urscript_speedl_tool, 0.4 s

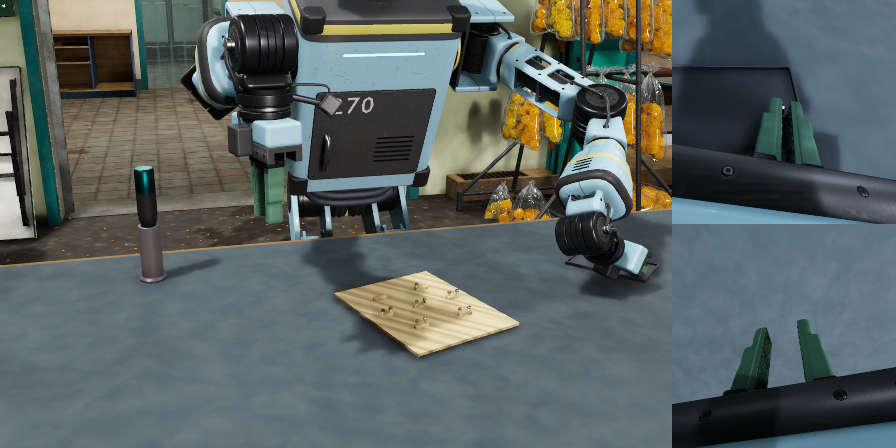R -87 275 858, 0 100 -1, 50 -1 -87, 26. L 560 495 1200, 71 50 50, 58 0 -82, 6. Base. Camera 513, 0 32 95, 100 0 0

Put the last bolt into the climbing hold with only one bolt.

speedl(in_tool([0.000, 0.000, 0.000, 0.00, 0.00, 0.00]), a=5) # right
rq_move(194) # right
speedl(in_tool([0.032, -0.001, -0.022, 0.00, -0.01, 0.01]), a=5) # left
rq_move(247) # left
set_base([0.000, 0.000, 0.000])
